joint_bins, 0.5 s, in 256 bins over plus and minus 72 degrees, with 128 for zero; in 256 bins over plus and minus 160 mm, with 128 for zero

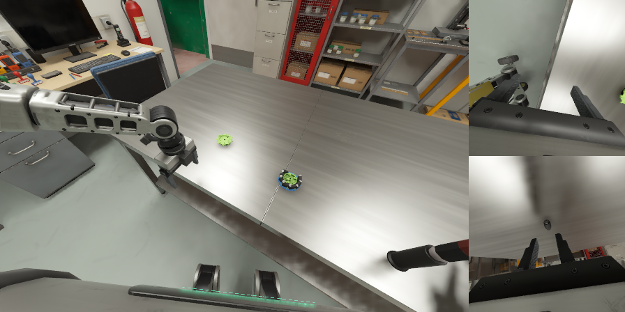R joints 90 129 -130 104 48 -7 -146, 206 -625 51, 63 -31 -71, 44 90 0, 35. L joints 93 47 -117 110 83 -66 -50, 398 199 70, 0 0 -100, 91 -41 0, 100. Torso joints 401. Base. Head 5 50. Camera 117 7 510, 64 6 -77, 9 -100 0

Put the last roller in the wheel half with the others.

140 128 118 124 122 127 128 80 128 128 128 128 128 128 128 233 128 128 128 128 128 128
